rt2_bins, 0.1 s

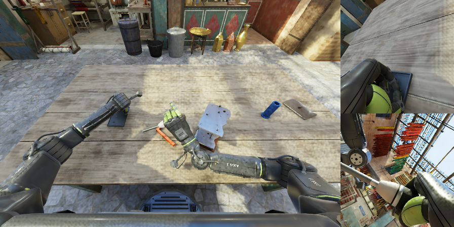R 439 9 167, 95 26 -15, -2 55 84, 0, tips 15 43 122, 21 49 125, 4 44 121, -12 47 122, -27 89 109. L 588 285 -1, 4 3 -100, -75 -66 -5, 0, tips 17 -39 106, 20 -52 107, 6 -44 66, -10 -42 59, -22 -41 53. Base. Head 0 50. Camera 98 0 573, 64 0 -77, 0 -100 0

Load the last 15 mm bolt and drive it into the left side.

0 128 128 128 128 128 128 255 128 128 128 128 128 128 128 128 128 128 128 128 128 128 128 128 128 129 128 128 128 255 128 128 128 128 128 128 128 128 128 128 128 128 128 127 127 128 128 128 128 128
